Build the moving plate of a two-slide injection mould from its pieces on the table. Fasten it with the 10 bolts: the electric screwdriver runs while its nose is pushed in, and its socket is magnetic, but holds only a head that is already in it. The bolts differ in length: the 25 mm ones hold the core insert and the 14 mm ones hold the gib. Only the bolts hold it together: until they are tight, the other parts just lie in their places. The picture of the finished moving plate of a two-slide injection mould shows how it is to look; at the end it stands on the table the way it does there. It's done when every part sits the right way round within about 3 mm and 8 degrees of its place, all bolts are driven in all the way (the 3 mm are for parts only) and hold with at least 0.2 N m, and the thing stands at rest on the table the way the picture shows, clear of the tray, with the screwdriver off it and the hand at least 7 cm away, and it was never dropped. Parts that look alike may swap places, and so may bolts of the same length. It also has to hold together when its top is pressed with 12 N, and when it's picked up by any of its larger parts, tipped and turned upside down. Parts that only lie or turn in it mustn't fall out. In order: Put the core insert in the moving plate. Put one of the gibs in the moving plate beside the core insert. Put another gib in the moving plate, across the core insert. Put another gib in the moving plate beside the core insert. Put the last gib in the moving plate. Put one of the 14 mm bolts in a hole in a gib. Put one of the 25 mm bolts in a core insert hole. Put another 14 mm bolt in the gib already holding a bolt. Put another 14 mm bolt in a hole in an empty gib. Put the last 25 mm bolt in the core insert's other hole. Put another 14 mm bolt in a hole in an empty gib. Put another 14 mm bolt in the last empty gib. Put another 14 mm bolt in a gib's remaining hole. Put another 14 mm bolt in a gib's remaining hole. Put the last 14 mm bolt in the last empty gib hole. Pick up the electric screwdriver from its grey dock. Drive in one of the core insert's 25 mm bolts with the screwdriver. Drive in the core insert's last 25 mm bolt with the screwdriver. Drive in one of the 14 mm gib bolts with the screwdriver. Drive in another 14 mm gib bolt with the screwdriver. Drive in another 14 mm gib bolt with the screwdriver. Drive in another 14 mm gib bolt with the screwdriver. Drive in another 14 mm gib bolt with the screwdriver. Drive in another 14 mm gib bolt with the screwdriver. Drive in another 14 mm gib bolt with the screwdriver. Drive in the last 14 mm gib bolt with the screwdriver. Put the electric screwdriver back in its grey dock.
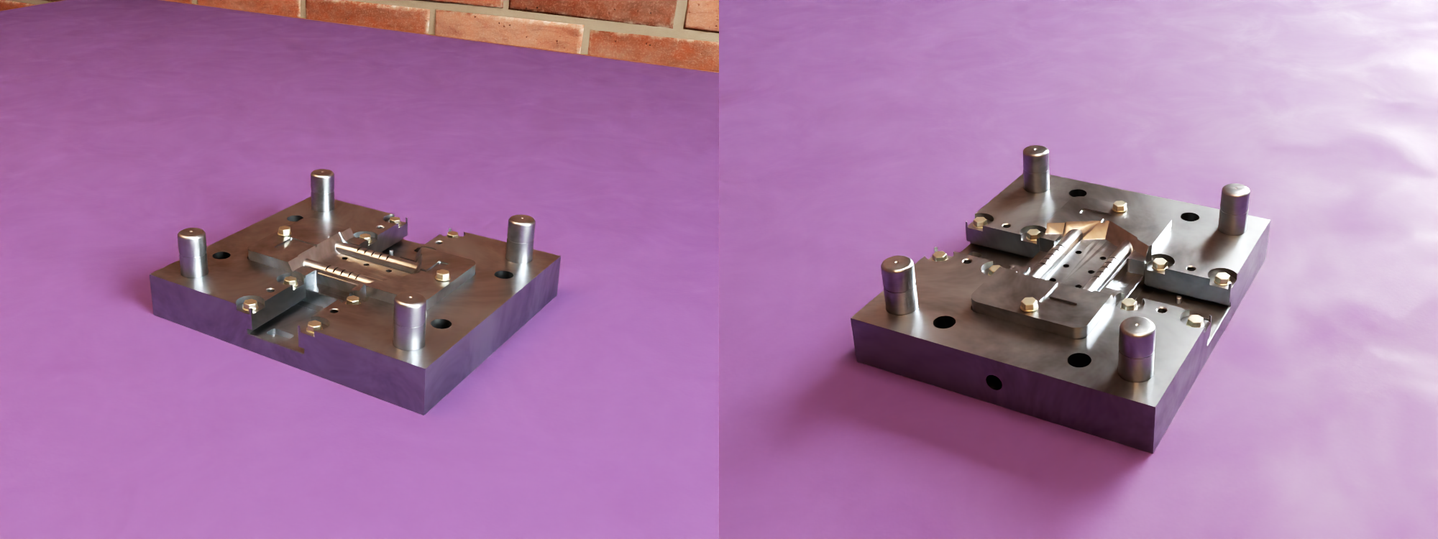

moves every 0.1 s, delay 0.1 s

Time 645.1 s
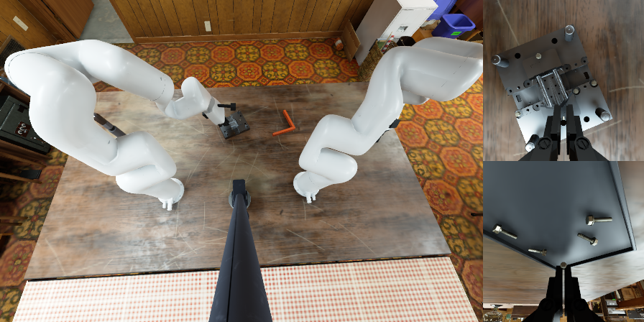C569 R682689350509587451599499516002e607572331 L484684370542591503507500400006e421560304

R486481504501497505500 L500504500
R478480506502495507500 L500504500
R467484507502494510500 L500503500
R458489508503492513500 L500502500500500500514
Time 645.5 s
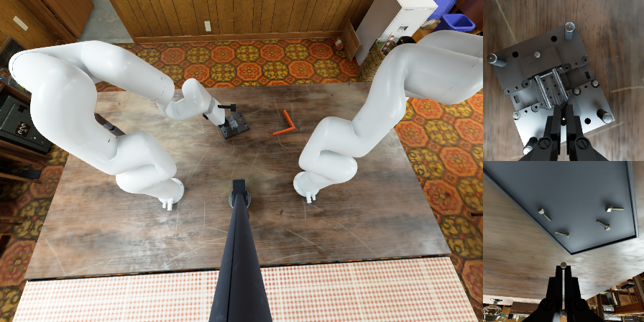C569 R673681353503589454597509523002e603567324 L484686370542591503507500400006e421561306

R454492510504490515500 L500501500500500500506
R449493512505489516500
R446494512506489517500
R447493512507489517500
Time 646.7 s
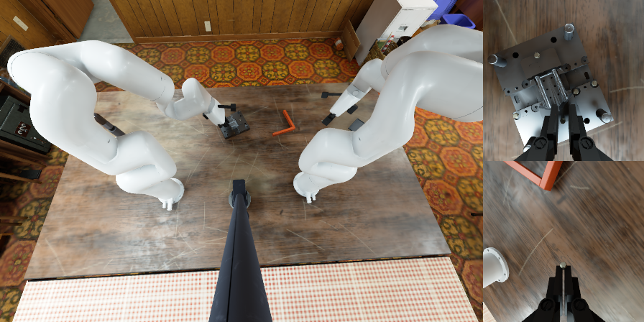C569 R606673367461588475551544574002e591558305 L484683370542591503507500400012e421560304

R446497512511490514500 L513482503500500498500
R446495514512490514500 L520479505500500497500
R446495515513489513500 L528477507500500495500
R449495514514490513500 L534477508500500494500
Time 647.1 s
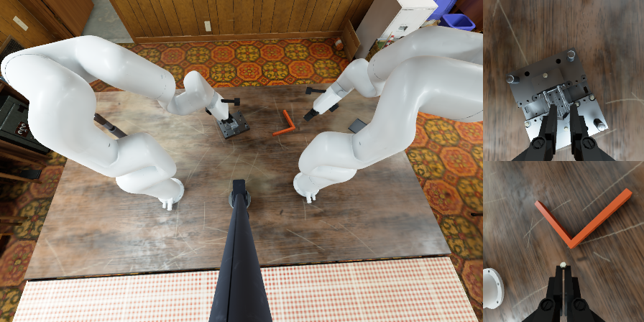C569 R583672373447583482529538588002e588557302 L492675373546589503507500400015e423559301

R449495512513491513500 L540477508501501493500
R446495512514491513500 L544476510501500493500
R446495512515491512500 L543477512500500493500
R448495513515492512500 L541477513500500493500
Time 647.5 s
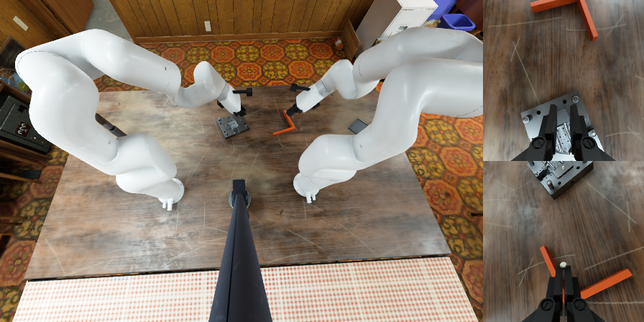C569 R561669378435575489510523597002e586557302 L510665377555584504506500400015e423561306

R449496511514493511500 L539480511500500493500
R453498509513494510500 L535484508501500493500
R459501507511495508500 L527489507501500494500
R467504505508497506500 L518494506500500496500
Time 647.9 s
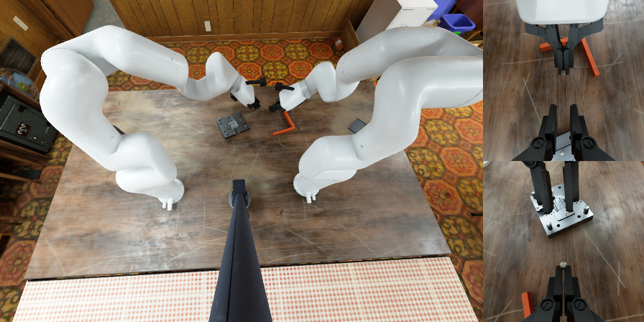C569 R540668382425566495498505600002e584558305 L525658381562578504506500400015e424564314

R475506503505498504500 L512500504500500498500
R483505501503499502500 L506504503
R491505501 L502505502
R495504500 L499504501
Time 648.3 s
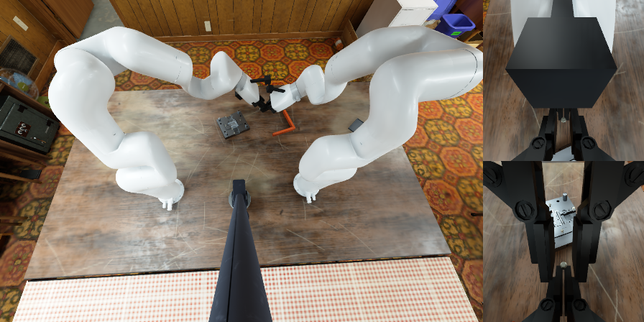C569 R532670382423564496495500600002e582558308 L528659382564577504506500400015e425566317

L499503500500500499500
R499500501
R500500501 L500502500
hold
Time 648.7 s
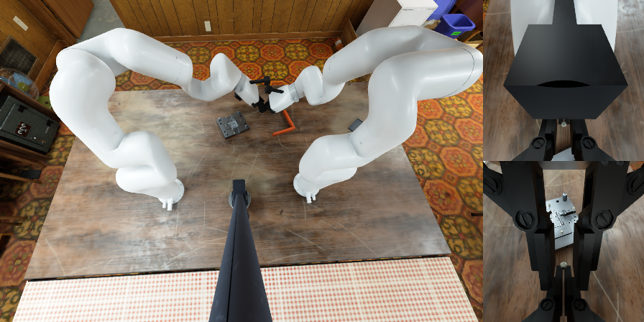C569 R532671383423564496495500600002e582559309 L528660382564576504506500400015e424566318

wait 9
L500500500500500500496
L499503500
L499506500
L499508499
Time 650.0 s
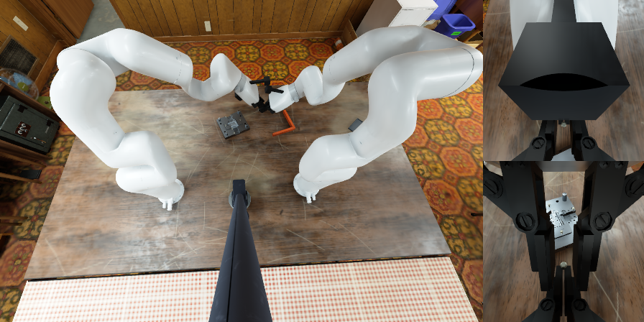C569 R532671383423564496495500600002e582559309 L528661382564576504506500400010e424567319

L499508499
L499507499
L499506500
L500503501
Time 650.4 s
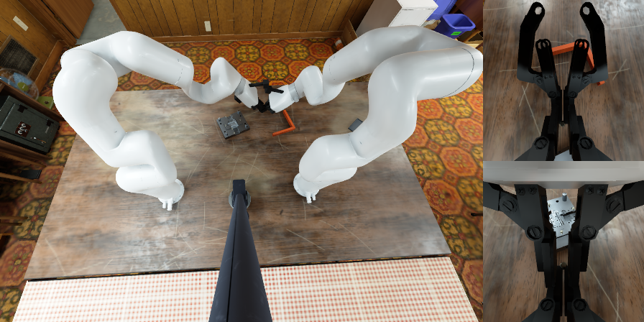C569 R532671383423564496495500600002e582559309 L527664382564576504506500400011e424568321

L500503500
hold
L500501500
hold
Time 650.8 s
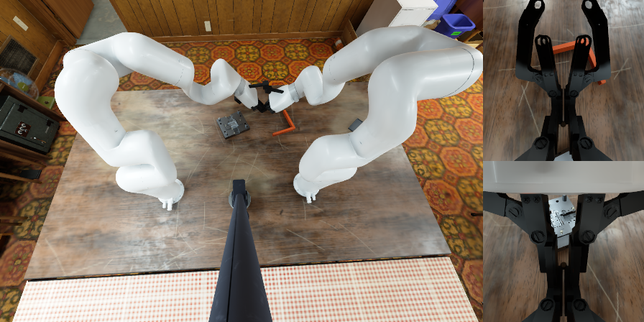C569 R532671383423564496495500600002e582559309 L527665382564576504506500400011e424568321

L500501500
L500501500
hold
L499502500
L499501500500500500489
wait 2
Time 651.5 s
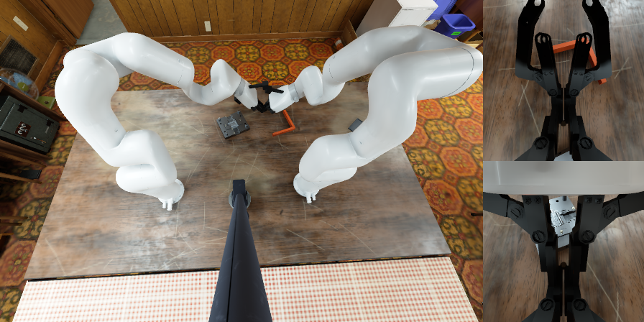C569 R532671383423564496496500600002e582559309 L527665382564576504506500400008e424568322

R500500500
hold
L501501500
hold
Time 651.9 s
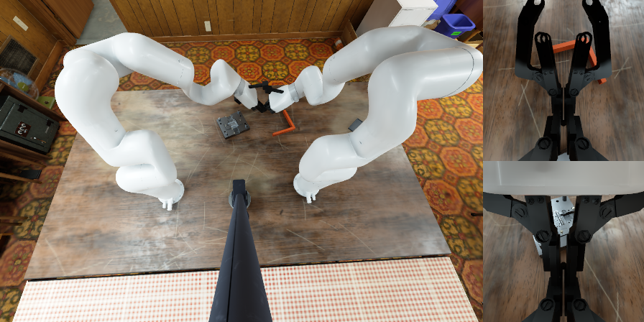C569 R532671382423564496495500600002e582559309 L527665382564576504506500400006e424568322

L500501500
L500501500
hold
hold
hold
L500501500
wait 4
Le488507511
hold
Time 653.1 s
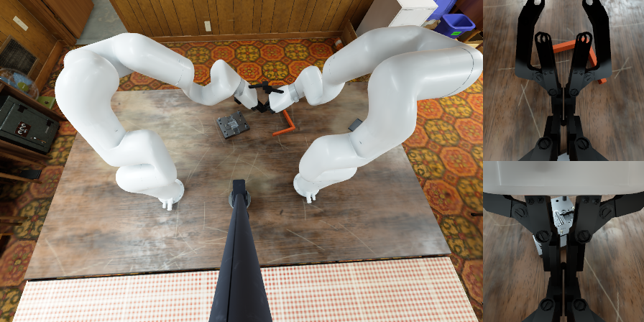C569 R532671382423564496496500600002e582559309 L527665382564576504506500400006e422569323

hold
hold
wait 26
R500499500500500500514
R500499500500500500503
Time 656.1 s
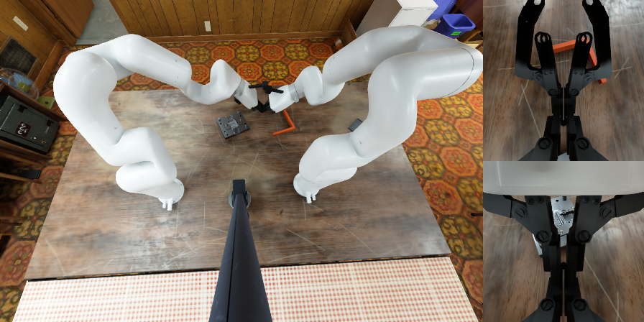C569 R532671382423564496496500600002e582559309 L527665382564576504506500400006e420570324

hold
L499500500
R502498500 L498498500
R506496500 L497496500
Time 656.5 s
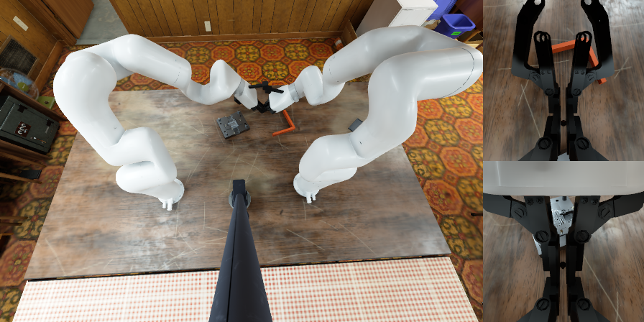C569 R532671382423564496495500600008e582559308 L527665382564576504506500400006e420570324

R511493501 L495495500
R514490501 L494495499
R520486503 L492498495500503501500
R528484505501500499500 L487503491500506501500
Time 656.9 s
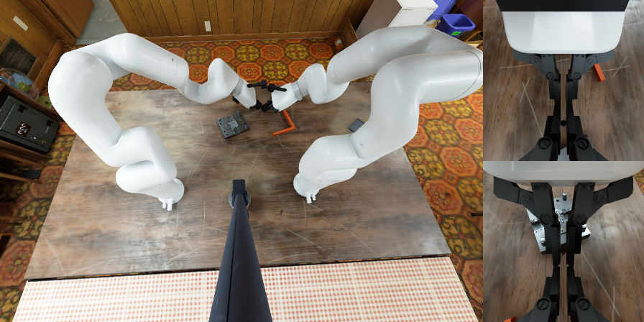C569 R537667383423564497496500600008e584558305 L525663382564576504506500400006e418568322

R533486507501499497510 L482510487500509501500
R538490509501499494500 L477516483500513501500
R542494513502499492500 L473521477500516502500
R544499516503499490500 L471523475500517501500
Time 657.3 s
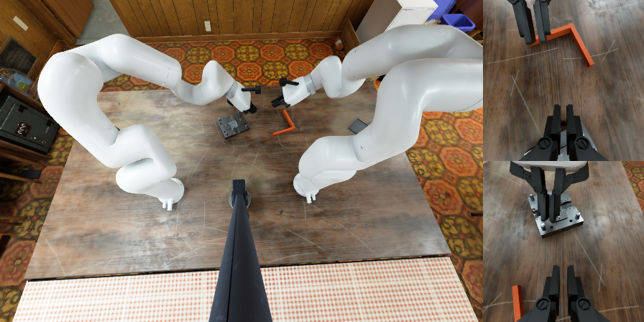C569 R551662386427569498495498600016e585557302 L516668375562578494490501400006e412568321

R547503518503499489500 L473523476499517500500
R549505518503498488500 L477522480499515500500
R549507517503498488500 L484519485499511500500
R551506519504499488500 L489518490499507500500
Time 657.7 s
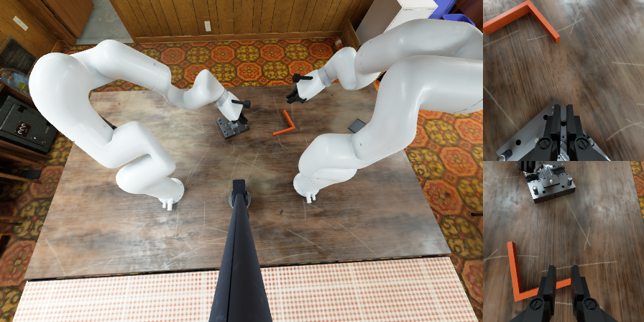C569 R572663394439580500492494600018e587558306 L506678366559578480468501405006e405571324

R550507517503499488500 L494513496
R550506517503499487500 L498509498500501500500
R548506517503498487500 L500505498
R549506518503498487500 L500503499
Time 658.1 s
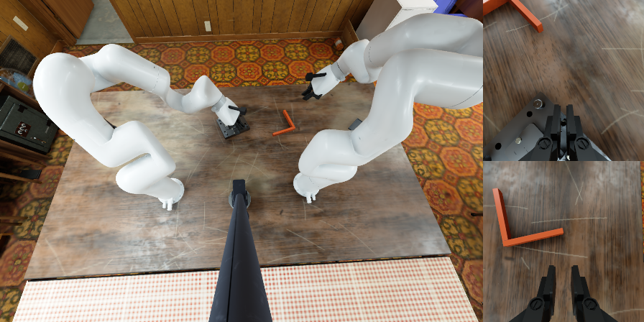C569 R593666401454589503489491599018e590560312 L504683364559578477464500407006e404573326

R550507519503499487500 L500502500
R549507520503499488500
R550507518503498487500
R549507512503498487500
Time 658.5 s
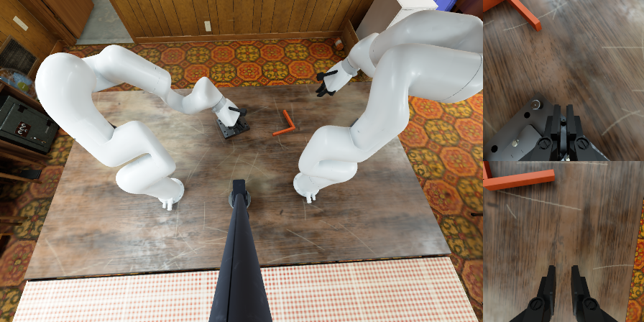C569 R614669410471596506485489598018e592563320 L504684364559578477464500407006e404573327

R546507504503498487500
R544508495503499486500
R545507486503499485500
R542507477503498485500
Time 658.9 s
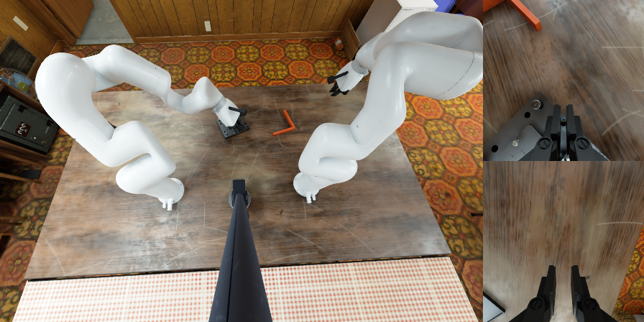C569 R635672410490599510480489597018e594564321 L504684364559578477464500407006e404573327

R542507471503498484500
R541508466502498484500
R539506467502498484500
R540506466502498484500
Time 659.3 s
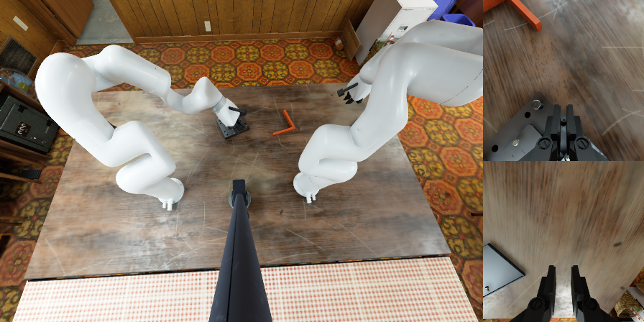C569 R653674398512598513474490596018e594561316 L504684364559578477464500407006e404573327

R541506464502498484500
R539506464502498484500
R539507465502498485500
R538509468502498486500
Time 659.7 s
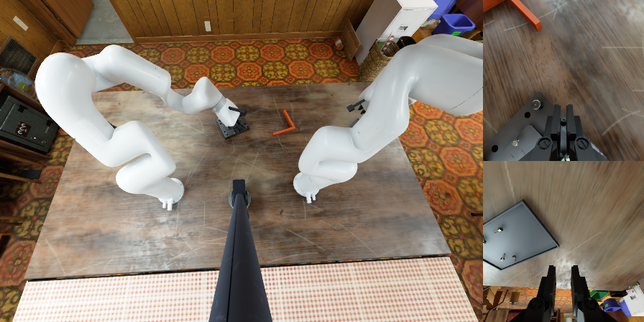C569 R670677383534592517470494595018e596561314 L504684364559578477464500407006e404573327

R536508471501498486500
R527509478501498489500
R522510483501499492500
R515510488500500494500
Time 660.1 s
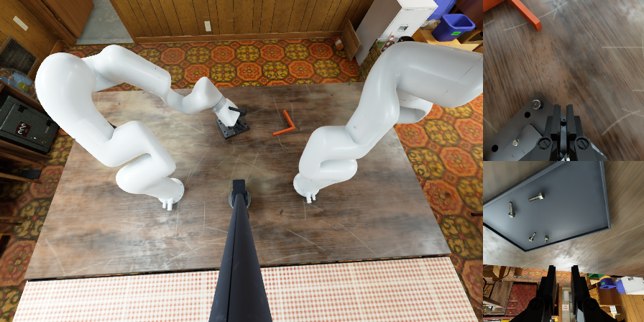C569 R684681371550585519466498594018e595566325 L504684364559578477464500407006e404573327

R508508494500500496500
R503508498
R502506499
R499504501
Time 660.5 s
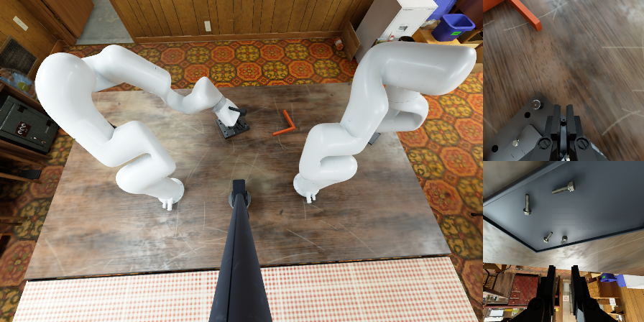C569 R687684369553582520466499594018e595569332 L504684364559578477464500407006e404573327

R500501500
R500501500
hold
hold
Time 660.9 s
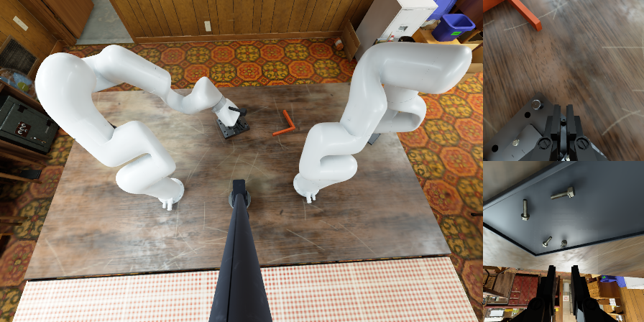C569 R686685369553582520466499594018e595570332 L504684364559578477464500407006e404573327

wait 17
R500501500500500500491 L500501500
R500503500 L500502500
R500505500 L500504499
R500506500 L500504499
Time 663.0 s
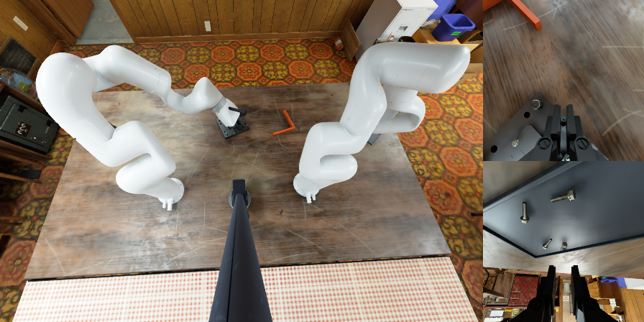C569 R687686369553582520466499594018e595571333 L504684364559578477464500407006e404574327

R500507500 L500504499
R500507500 L500503500
R500506500 L500502500
R500505500 L500501501
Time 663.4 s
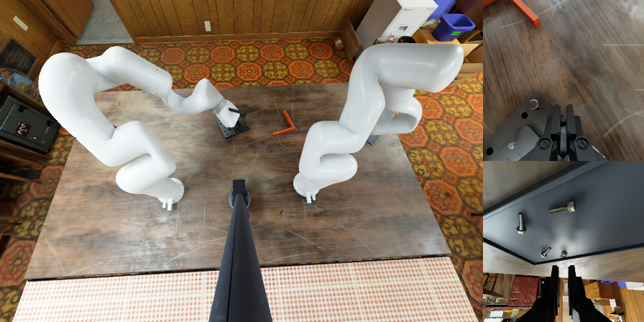C569 R687689369553582520466499594008e596573336 L503686363559578477464500407006e404575328

R500504500 L499501501
R500503500
R500503500 L499501499
R500503500500499500500 L499502498
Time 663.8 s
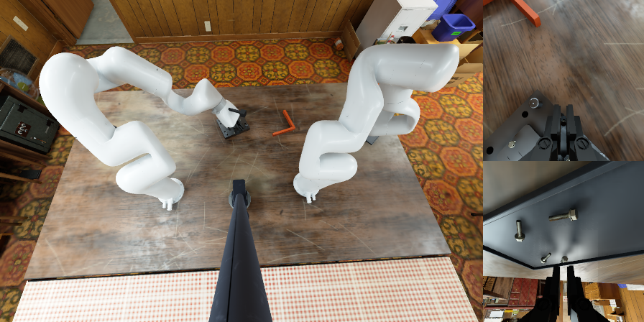C569 R686690369553582520466499594008e596574337 L503686364559578477464500407006e404575328

R500502500 L500502498
R500502500 L501501499
R499502501 L502501499
R500502500 L502501500
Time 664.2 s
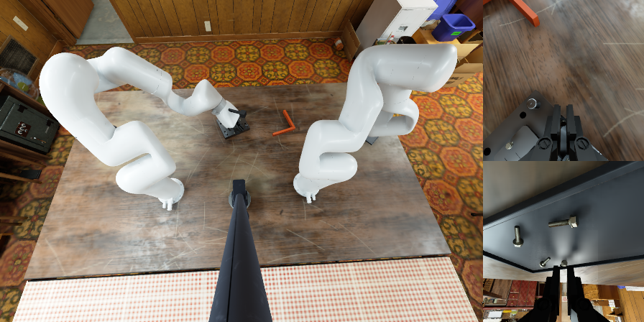C569 R687691369553582520466499594008e596575338 L503686363559578477464500407006e404575328

R500502500 L501501501
R500502500 L500501502
R500502500 L499501502
hold
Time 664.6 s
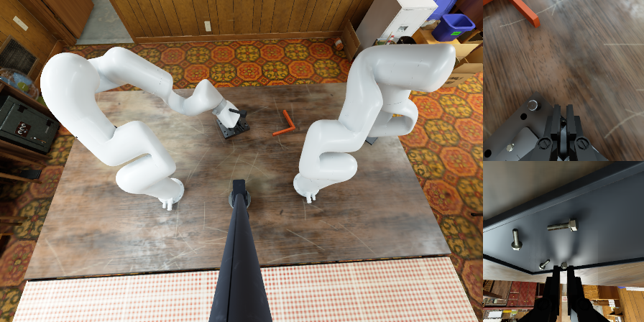C569 R687692369553582520466499594008e597575339 L504687364558578477464500407006e405575329

L499500500
L500500499
hold
hold
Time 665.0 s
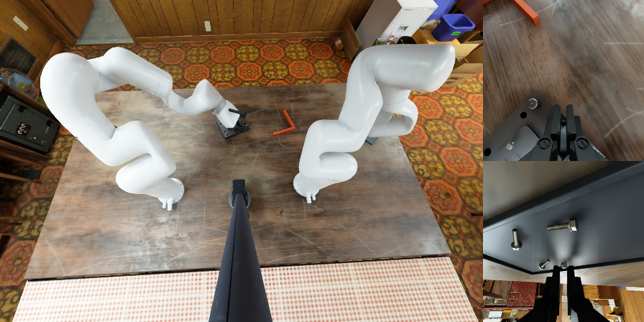C569 R687692369553582520466499594008e597575339 L503687363559578477464500407006e404575329

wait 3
R500503499500500500492
R500502499
L500501500
R500501500
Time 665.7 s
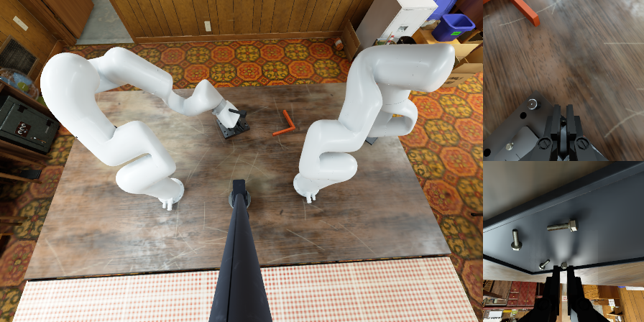C569 R687692369554582520466499594005e597575339 L503687363559578477464500407006e405575329

L500501500
R499499500 L500501500
R499500500
R501502500 L500501500
